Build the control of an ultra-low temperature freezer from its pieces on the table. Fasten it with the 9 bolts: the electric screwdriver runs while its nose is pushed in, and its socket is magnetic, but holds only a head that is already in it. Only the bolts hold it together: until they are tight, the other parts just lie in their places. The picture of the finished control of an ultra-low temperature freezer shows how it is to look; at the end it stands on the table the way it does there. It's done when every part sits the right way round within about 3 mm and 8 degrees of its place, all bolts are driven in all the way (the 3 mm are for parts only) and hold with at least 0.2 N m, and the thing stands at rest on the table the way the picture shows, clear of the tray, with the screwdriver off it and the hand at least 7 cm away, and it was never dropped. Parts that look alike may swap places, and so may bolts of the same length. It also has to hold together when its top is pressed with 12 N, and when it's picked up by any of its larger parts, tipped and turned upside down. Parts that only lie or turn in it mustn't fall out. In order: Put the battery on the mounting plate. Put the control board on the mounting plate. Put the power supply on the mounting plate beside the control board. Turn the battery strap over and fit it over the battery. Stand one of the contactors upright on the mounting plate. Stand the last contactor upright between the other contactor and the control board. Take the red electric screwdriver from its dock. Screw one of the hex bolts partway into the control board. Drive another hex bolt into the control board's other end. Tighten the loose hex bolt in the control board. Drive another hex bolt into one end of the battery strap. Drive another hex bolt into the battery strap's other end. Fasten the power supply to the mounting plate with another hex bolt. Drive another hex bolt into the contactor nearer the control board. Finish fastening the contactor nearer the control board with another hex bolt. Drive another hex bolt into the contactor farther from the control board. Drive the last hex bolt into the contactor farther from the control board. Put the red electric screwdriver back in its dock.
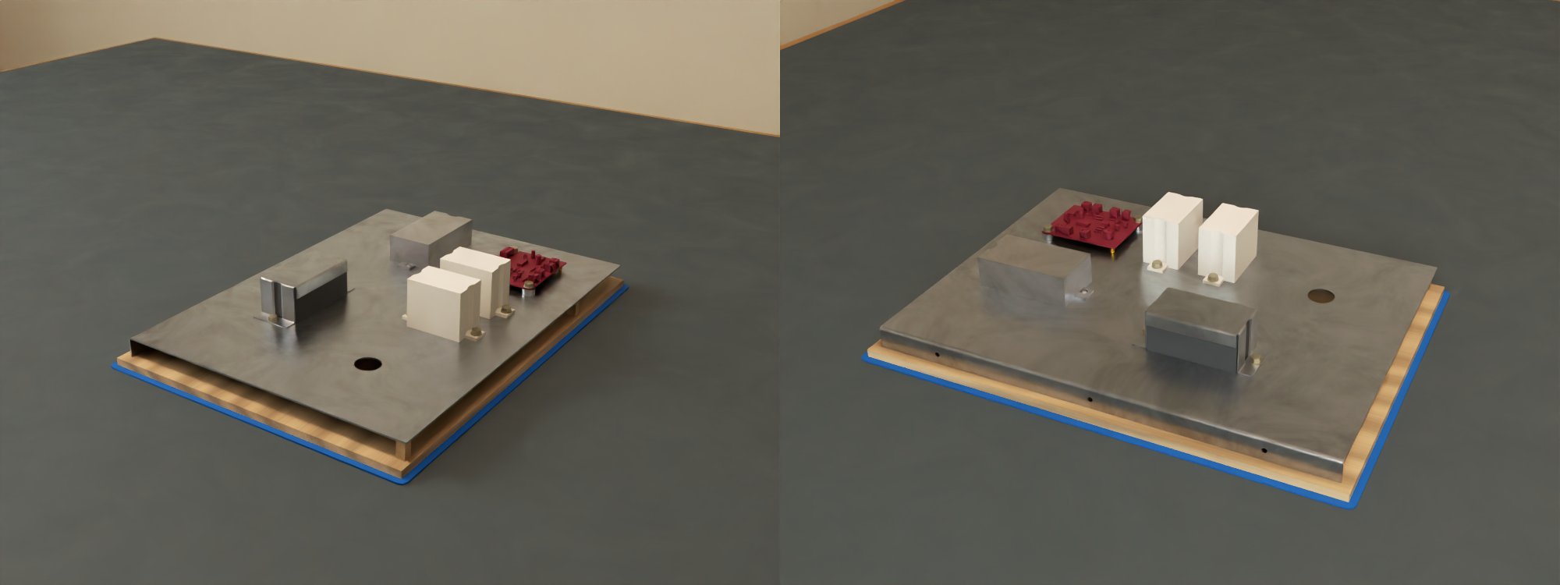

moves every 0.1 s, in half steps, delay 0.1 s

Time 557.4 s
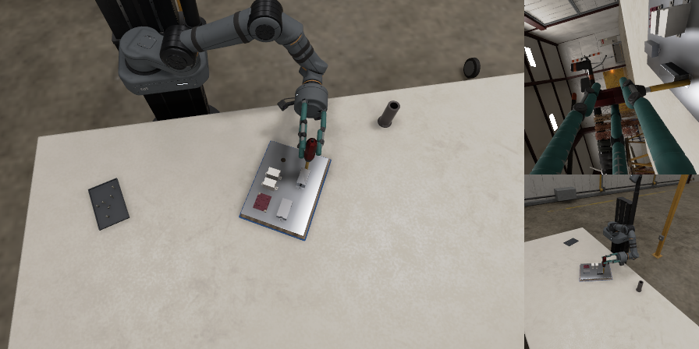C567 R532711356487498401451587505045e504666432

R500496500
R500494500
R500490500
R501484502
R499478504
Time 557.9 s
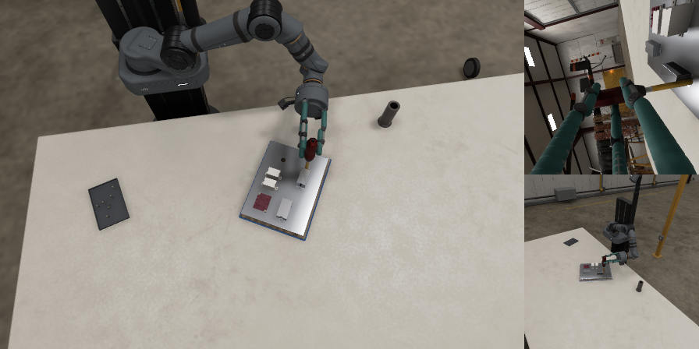C567 R532709356487499401450587506045e503664432

R499476504
R497468503501500498500
R490466501504502493500
R473478499512502482500
R452492498520504474500
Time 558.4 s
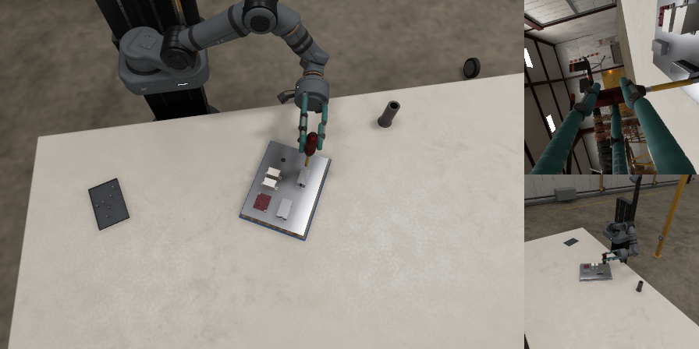C567 R530702356487503401454588509045e498655432

R425500498528508466500
R408502498533510462500e409410485
R398502497535514462500
R394502500533516462500
R396504499532518464500
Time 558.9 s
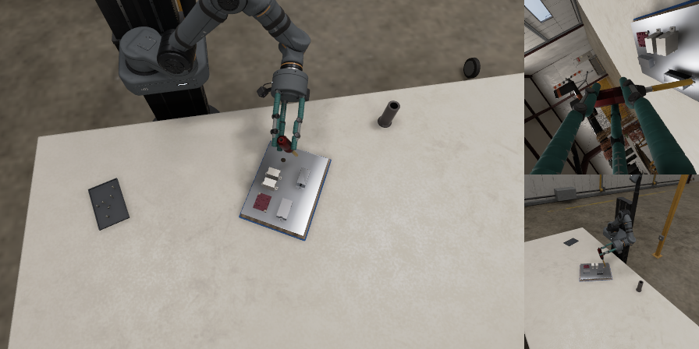C567 R508702356486534407485592536045e473634428

R396506499531520469500
R396508499530522471500
R396508499530524471500
R398506498530524473500
R398506498529524476500
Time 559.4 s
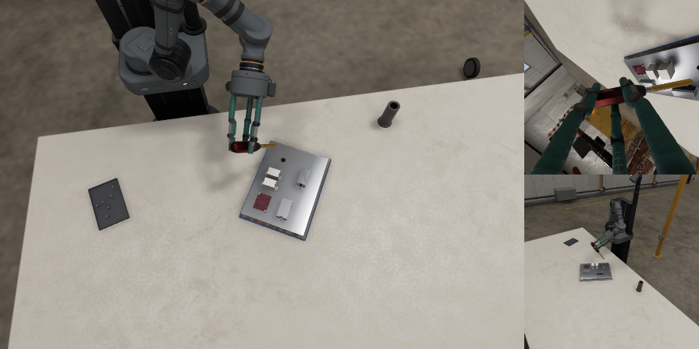C567 R480704356485563424520578560045e441623423

R398506498527526476500
R399506500527528478500
R397508501528528480500
R399508500528528482500
R399508500526530483500
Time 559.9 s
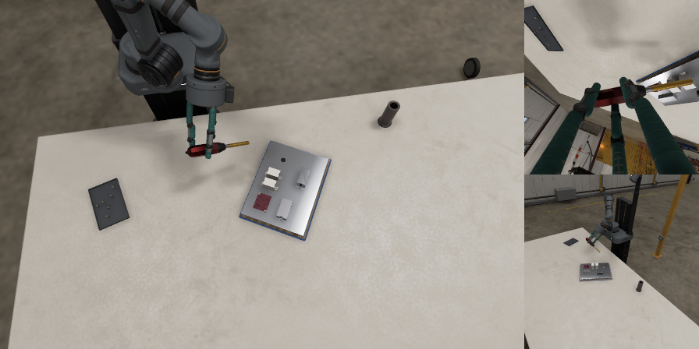C567 R456706356485581444547556568045e419623423

R399508500527530484500
R397508501527532486500
R397508501526532489500
R397510501527532491500
R399512500527532493500
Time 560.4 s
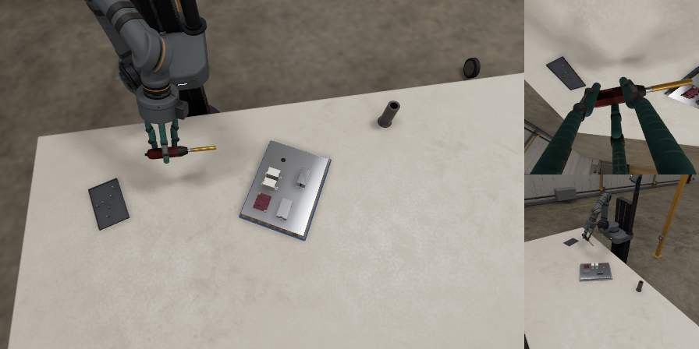C567 R425709356486596474574528561045e403623421

R397512501528534495500
R397512501526534497500
R395514501527534499500
R397512501527534501500
R396514499528534505500
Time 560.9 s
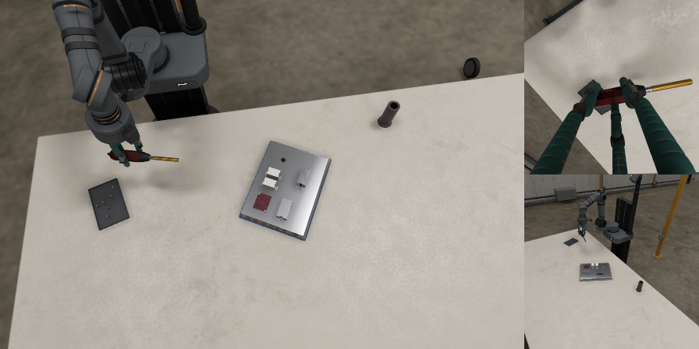C567 R398713356487599505591510540045e397623406

R399514500529534507500
R399518500529536509500
R399520500529536509500
R535494501489486497500
hold
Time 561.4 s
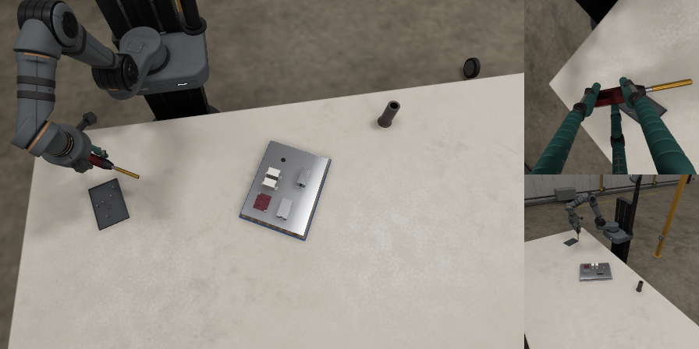C567 R372718356489593534599507513045e389627391

hold
hold
hold
R502496501
R492496502502504501500
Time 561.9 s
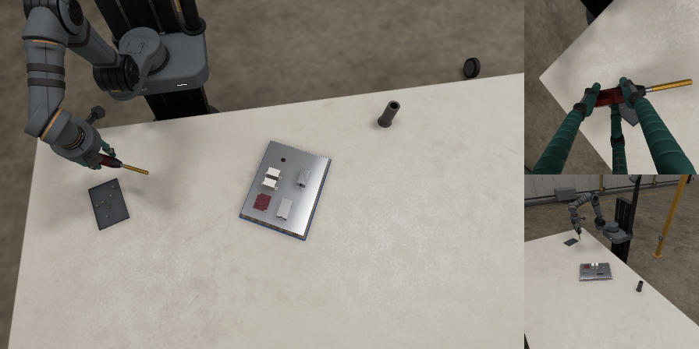C567 R382716356488597523597507525045e392625396

R466504497511512501500
R447512496515518502500
R443514497516520504500
R436514501519522507500
R419518501525528510500
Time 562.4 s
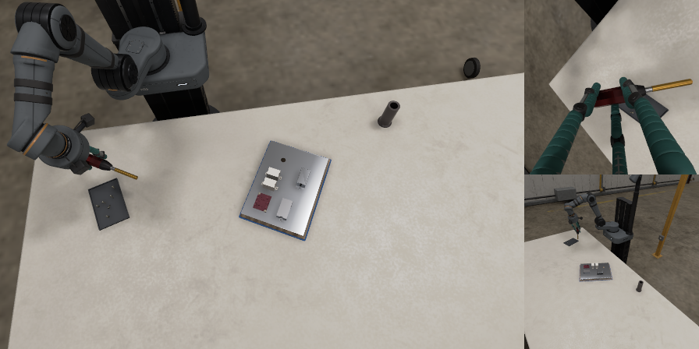C567 R373717356489594533599507514045e388629387

R413524501528532513500
R421530500529530515500
R444530501525524514500
R463530502518516512500
R480528501511508510500
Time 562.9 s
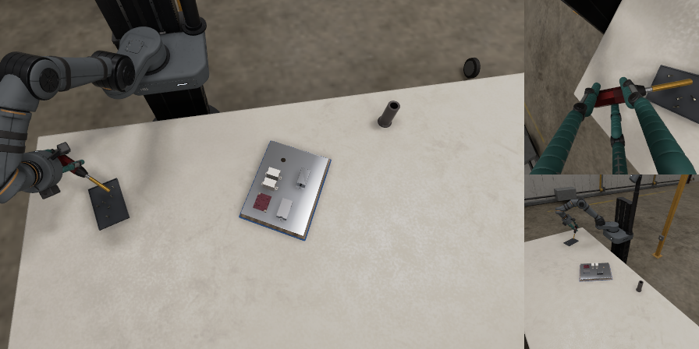C567 R352725356492580560598518489045e373647364

R494522502
R499514498498500501500
R502508499
R500504500
R502502499
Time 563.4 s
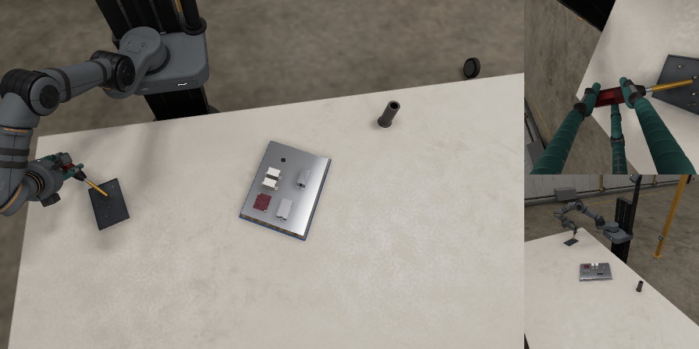C567 R351730356491578562597521487045e373649362

hold
R500500500
hold
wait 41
R502500501
R507502502
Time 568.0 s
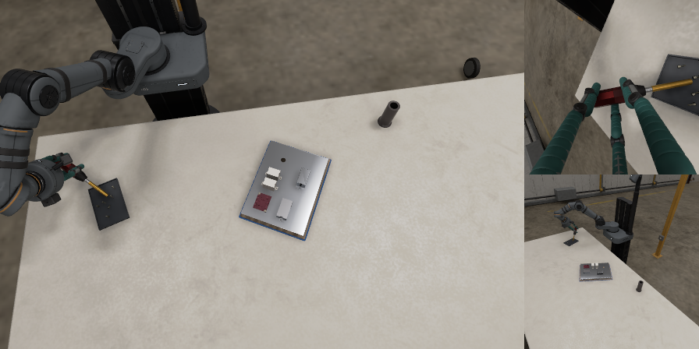C567 R351730356491578562597521487045e373649362

R509502504
hold
R502500501
R502502499
R503502497
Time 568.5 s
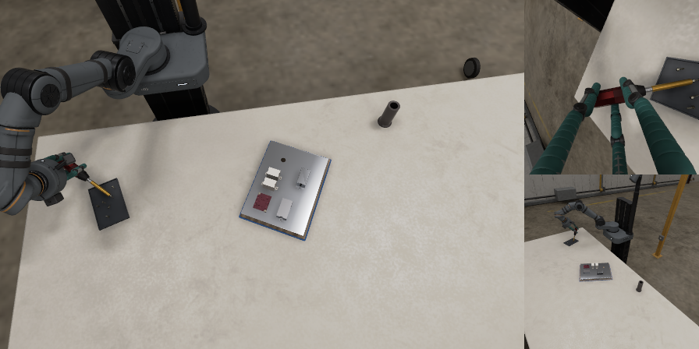C567 R352731357491578562597521487045e374649363

R505500497
R507498496
R509498495
R512500492
R516500490
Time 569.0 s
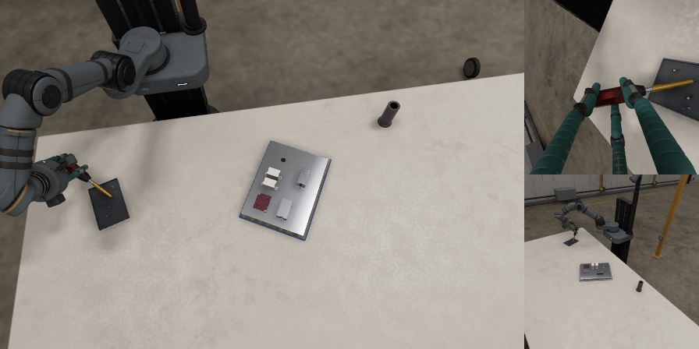C567 R354731356491578562597521487045e374649362

R519500487
R522498484
R522500484
R523500486
R518500489
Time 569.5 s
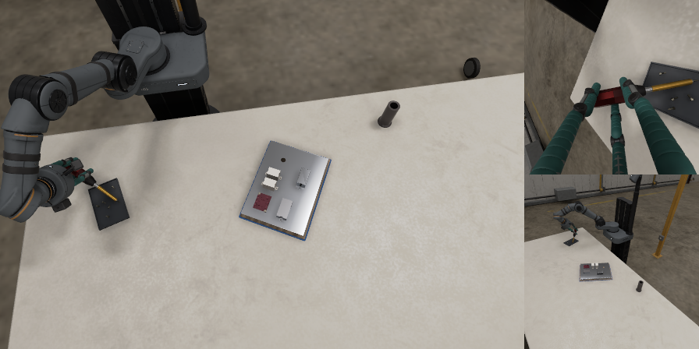C567 R359731352491578562597521487045e378651359

R514500492501502502500
R511500493
R507500494
R504500493502502501500
R504500493
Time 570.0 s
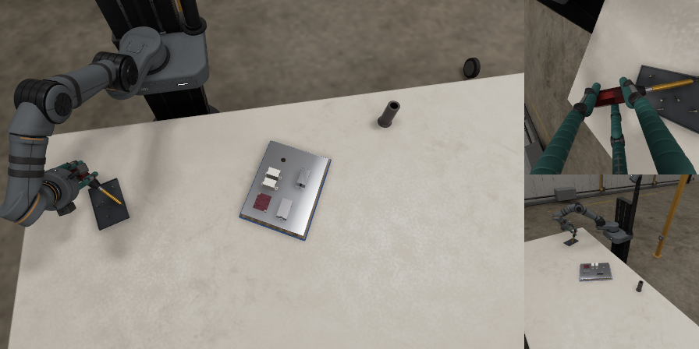C567 R363731350492578562597521486045e379653358

R504500493
R504500493501500502500
R505500488
R507500486
R508500483
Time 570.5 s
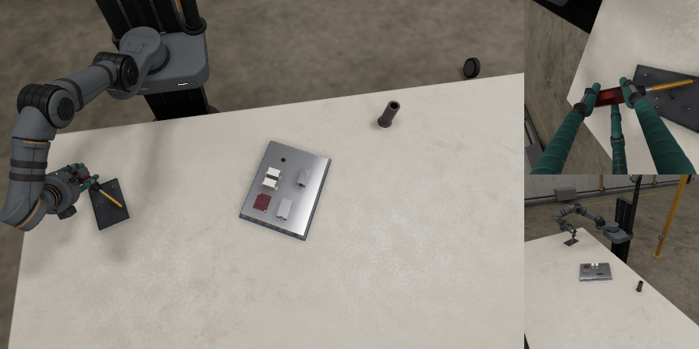C567 R364731347493578562597521486045e380655356

R509500479
R509500479
R509500481
R507500488
R504500491
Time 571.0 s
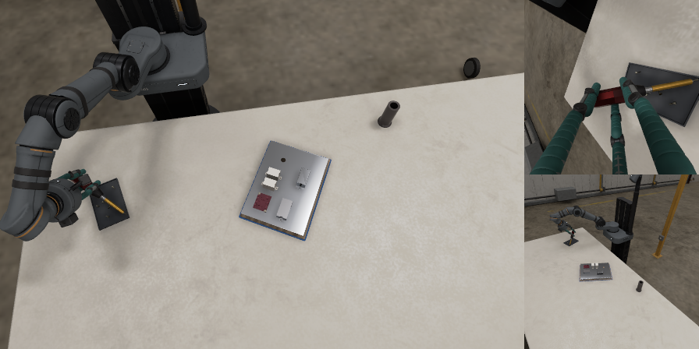C567 R366731342493578562597521486045e382660352

hold
R498498501
R497498503
R497498503
hold
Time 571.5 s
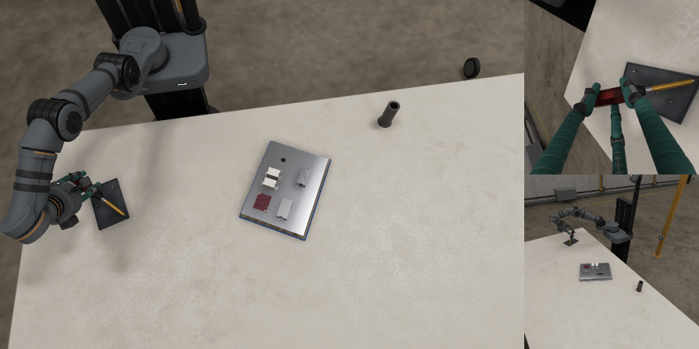C567 R366731341492578562597521486045e382661352

hold
hold
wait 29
R498498499500498500500
R494496493502494499500
R494496491504490499500
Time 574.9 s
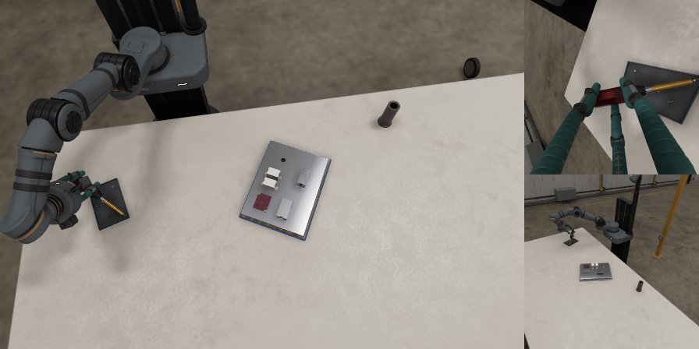C567 R365731341491577563597521488045e382662352

R496498493
R499498496500496500500
R499498496500498500500
R499498498500498500500
hold
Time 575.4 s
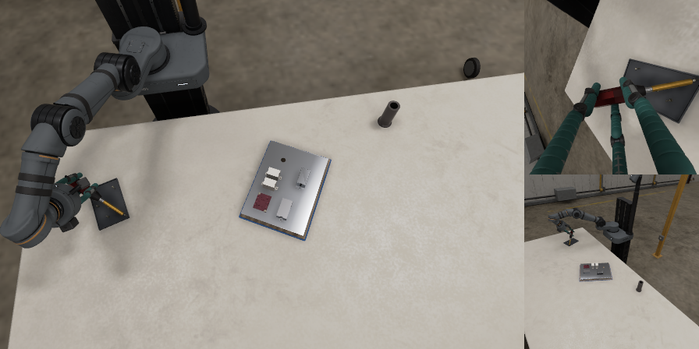C567 R365730339489577563597521492045e382664350

hold
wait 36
R502500499
hold
R504502499
hold
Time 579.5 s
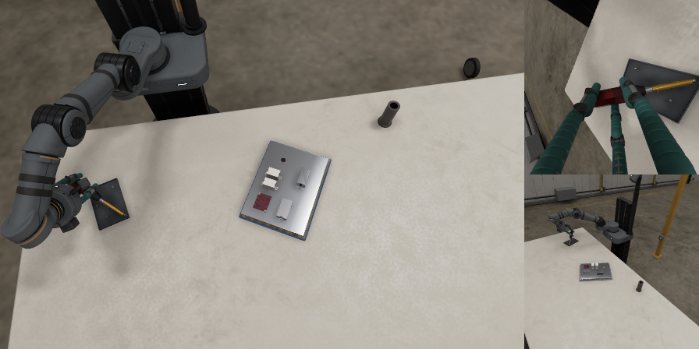C567 R365731339488577563597521492045e383664350

R504500499
R506500498
R507500496
R505500497
R504500499
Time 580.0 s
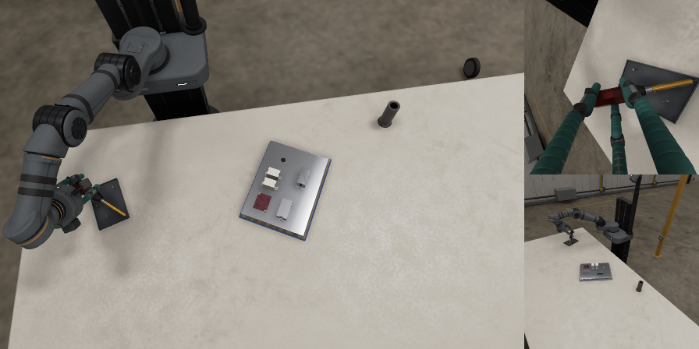C567 R366731339489577563597521492045e383665350

R502500499499498502500
R502500499490492509500
R502500501483488513500
R502502501481488513500
R502502499486492508500
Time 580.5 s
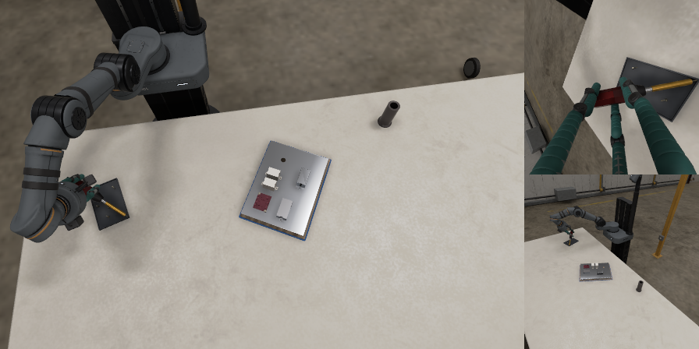C567 R366731339480581555596527496045e387654356

R501502498493496504500
hold
hold
hold
hold
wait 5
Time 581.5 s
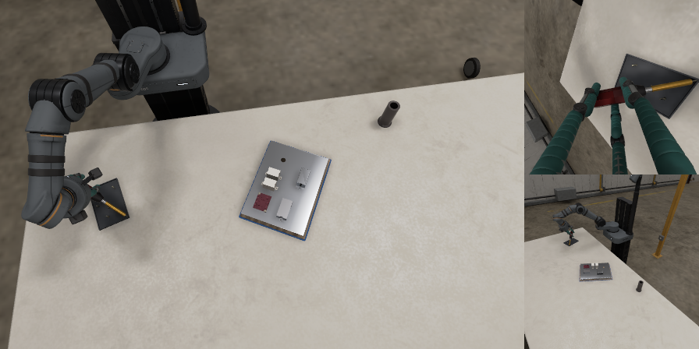C567 R366731339476583550596529498045e388651358

hold
hold
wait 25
R500498500
R498498501
R496494501
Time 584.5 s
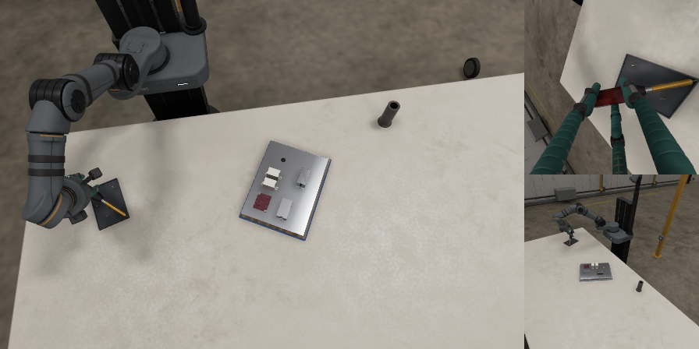C567 R366731339476583550596529497045e388651358

R495490503
R499476502500502500500
R507462502499504498500
R527456501499514496500
R548458500496528493500
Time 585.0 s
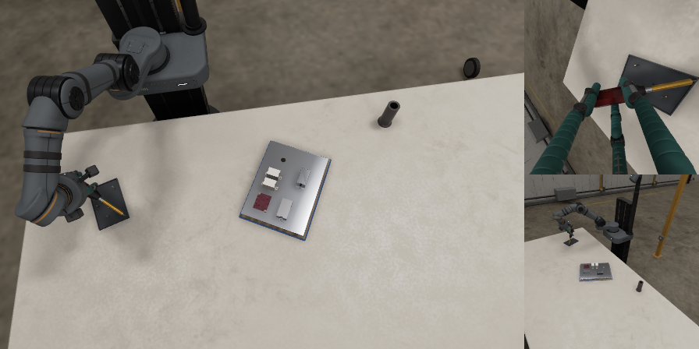C567 R367725339478584550596528495045e388649360

R487518499501492502500
hold
R480518501
hold
hold
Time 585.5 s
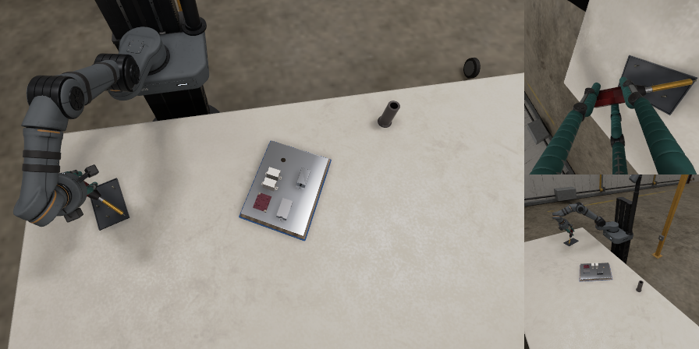C567 R366726339477584550596528496045e388649359

R500498500
R506492500499504498500
R519482501499512496500
R529474500499516496500
R531472500499518496500
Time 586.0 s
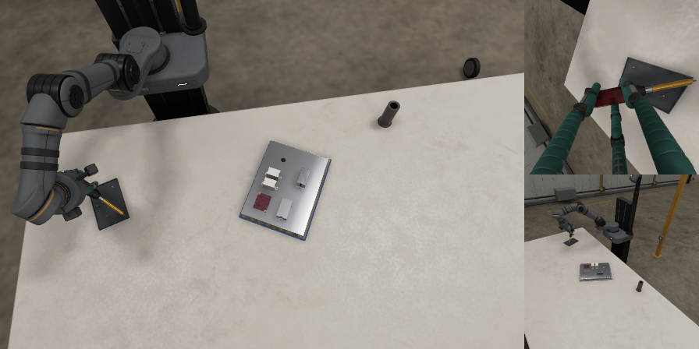C567 R369724339482584550596527490045e388648360

R548470500498524494500
R575466501498534492500
R598468503500540492500
R606472502501542489500
R604476501503542489500
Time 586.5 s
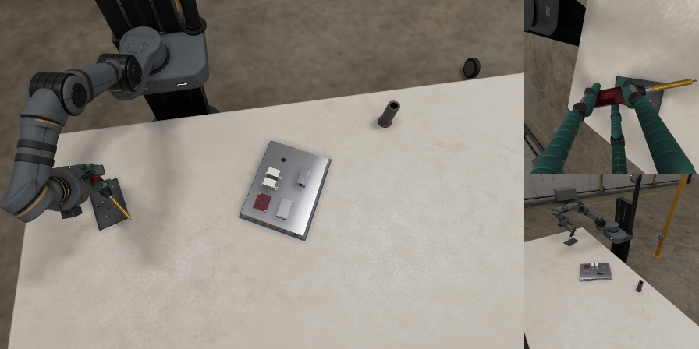C567 R388715339502586552591521463045e391647360

R601478500506540490500
R605478499508538490500
R608480500510538491500
R608482500512536491500
R606484500514536490500
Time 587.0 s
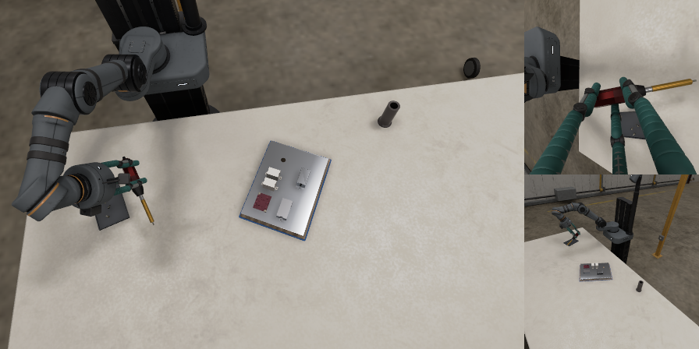C567 R413710339525582552575517436045e397647360

R605484499514536490500
R605484499516534490500
R605484499516532491500
R605484499518532491500
R605486499520532490500
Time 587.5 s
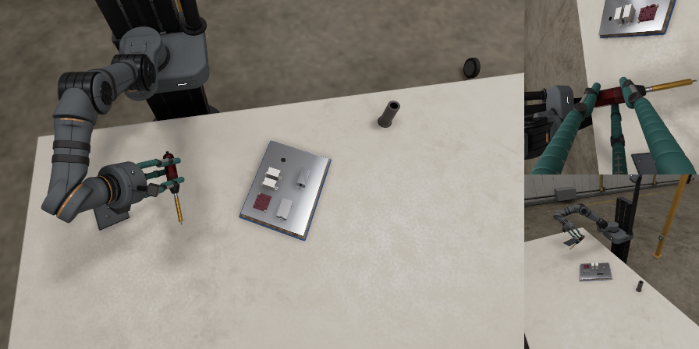C567 R441706339548571552554523419045e406647360

R604488501522532490500
R603488499524530489500
R605488499524528489500
R607488498527528491500
R607490498528526490500
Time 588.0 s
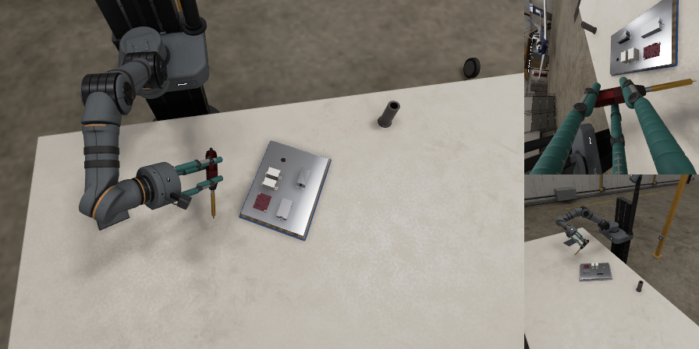C567 R470703339568554550533538414045e417649360

R605490499528526490500
R603492497530524490500
R605490499532522489500
R605492497534522489500
R605494497538522486500
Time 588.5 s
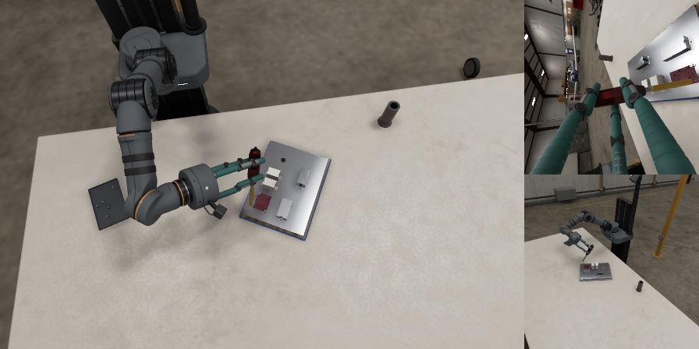C567 R501700339583531546519562424045e433657359

R599496498540518485500
R593498498540516487500
R580500497538514488500
R560506498530510490500
R537516498521506492500
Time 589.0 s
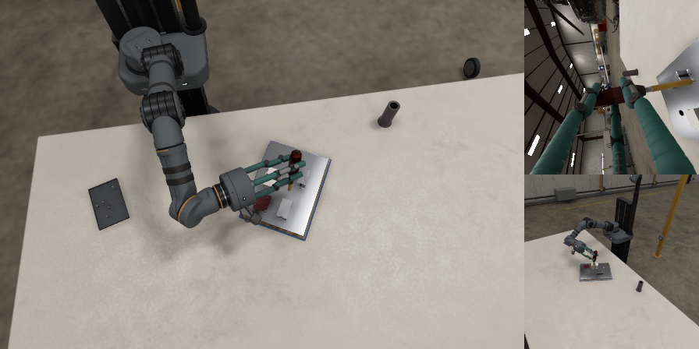C567 R524700338591507541518582446045e443666358

R516524500511504495500
R504522499
R500516500
R500510500
R500508500
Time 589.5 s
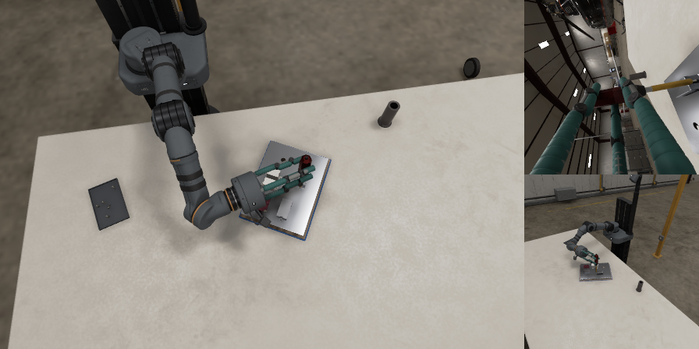C567 R529704338592499538520586454045e446672357

R500504500
hold
hold
hold
hold
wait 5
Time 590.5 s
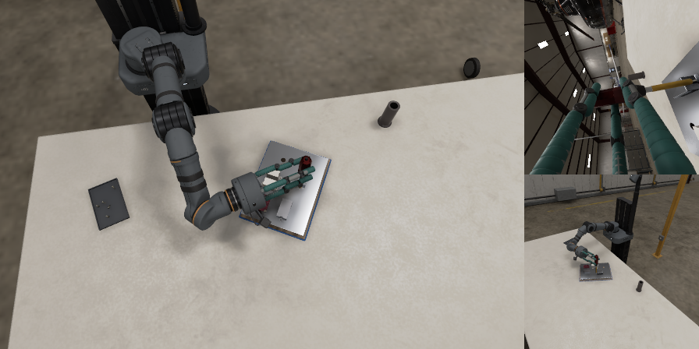C567 R529706338592499538520586454045e446673357

hold
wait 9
R501500502
R501502502
R499502502
R499504502
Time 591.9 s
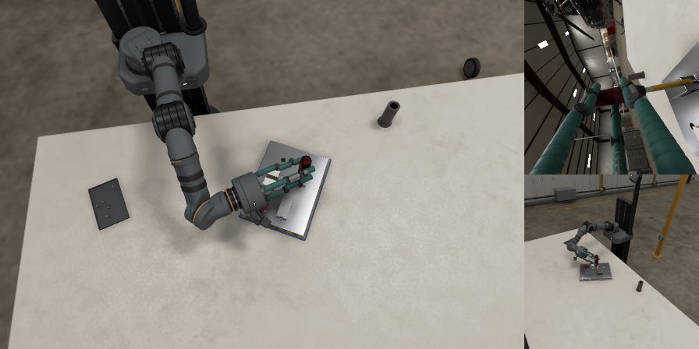C567 R529706338592499538520586454045e446673357

hold
R500502500
R500502500
R500504500
hold
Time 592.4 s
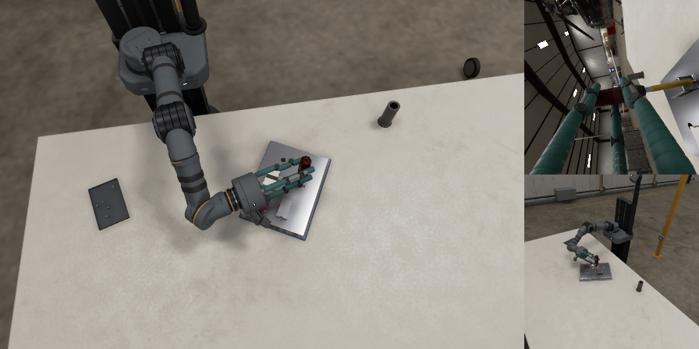C567 R529707339592499538520586454045e446674356

R500502500
hold
R498502501
hold
hold
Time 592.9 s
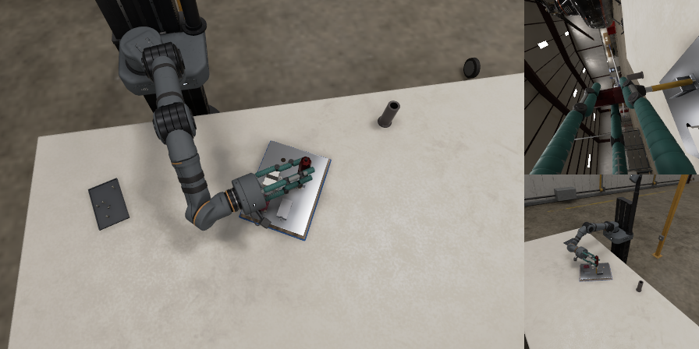C567 R529708339592499538520586454045e447674356

R500500500
R501502502
hold
R500500500
R500500500
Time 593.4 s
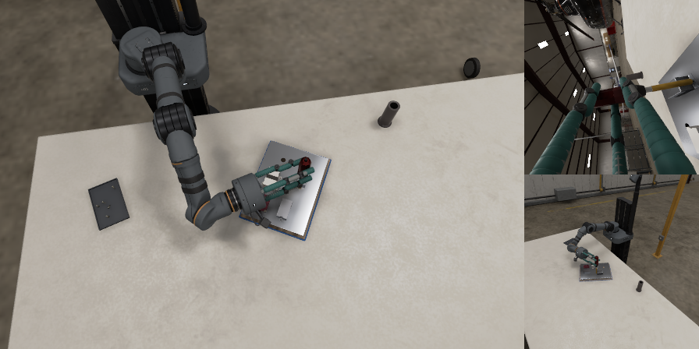C567 R529709339592499538520586454045e447675356

hold
R498500501
hold
hold
R500500500
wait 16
R500502500
R500504500
R500508500
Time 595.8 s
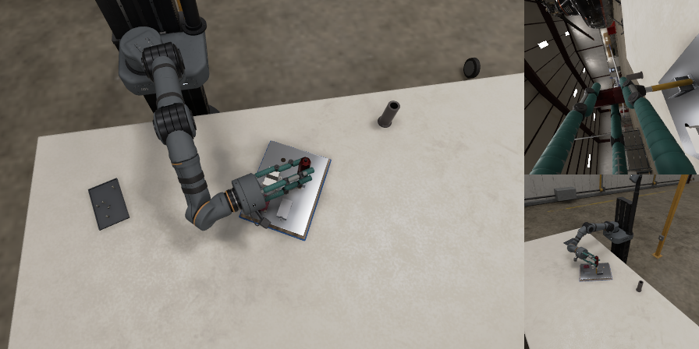C567 R529709339592499538520586454045e447675356

R500510500
R500510500
R500510500
hold
hold
